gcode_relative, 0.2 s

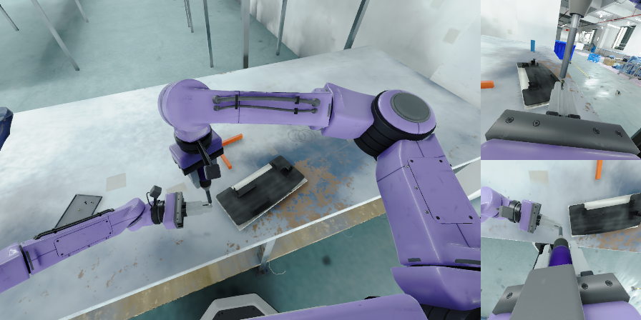R 419 38 245, 1 0 -100, 50 -86 1, 37. L 419 48 83, 0 -100 -6, -100 0 0, 2. Base. Camera 125 -10 669, 61 -8 -78, -14 -99 0

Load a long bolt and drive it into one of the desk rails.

T1 G91 G1 X-0.2 Y1.0 Z-4.1 A0.0 B0.0 C0.0 S0.7
T2 G91 G1 X0.0 Y0.0 Z0.0 A0.0 B0.0 C0.0 S5.3
